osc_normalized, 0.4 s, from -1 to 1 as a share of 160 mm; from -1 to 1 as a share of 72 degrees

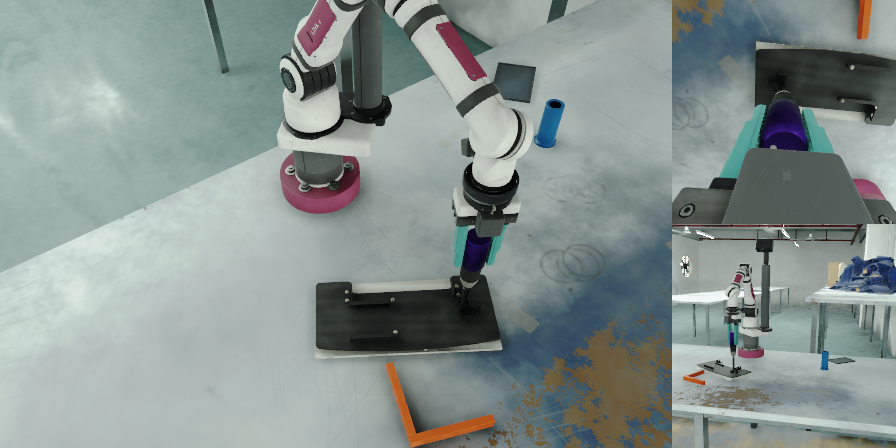R 282 319 179, -1 0 -100, 24 -97 0, 37. Camera 812 264 857, -63 -18 -76, -21 98 -6

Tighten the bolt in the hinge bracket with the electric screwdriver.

[0.000, 0.002, -0.034, 0.000, 0.000, 0.000, 1.00]
